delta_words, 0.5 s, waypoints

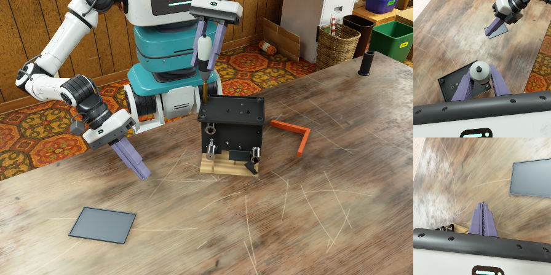R -164 677 699, 55 79 -26, -77 60 22, 2. L -13 480 910, -25 81 -53, -90 0 43, 37. Base. Camera 798, 0 63 78, 100 1 0

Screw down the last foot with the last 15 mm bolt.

R right 34 up 23 away 17 tipnear 16 ccw 14 tipright 4 close 2 L down 5 tipaway 0 close 10 B500500500
